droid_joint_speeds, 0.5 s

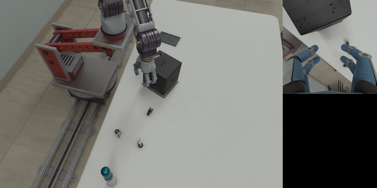R joints 51 24 103 -2 57 -8, 622 -404 200, -6 3 -100, 74 -67 -7, 59, tips 18 -38 147, 18 38 147, -18 38 146, -18 -38 147. Torso joints 355. Base. Camera 780 -999 1001, -15 52 -84, 96 28 0

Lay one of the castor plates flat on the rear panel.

[0.23, 0.20, -0.23, -0.03, 0.02, -1.38, 0.53, 0.000, 0.000, 0.000, 0.000, 0.000, 0.000, 0.000, 0.000, 0.000, 0.000, 0.000, 0.000, 0.000, 0.000, 0.000, 0.000]
